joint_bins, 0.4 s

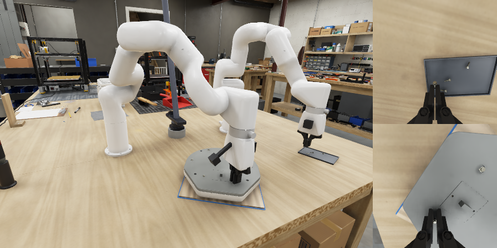R joints 38 31 -6 102 4 47 121, 540 -17 70, 0 0 -100, -100 0 0, 6. L joints 20 11 -42 139 15 33 68, 442 496 54, 0 -1 -100, 97 22 0, 2. Camera 979 -419 456, -84 41 -34, 43 90 2

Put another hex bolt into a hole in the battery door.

128 126 128 128 128 129 128 33 125 108 132 127 120 147 85 0
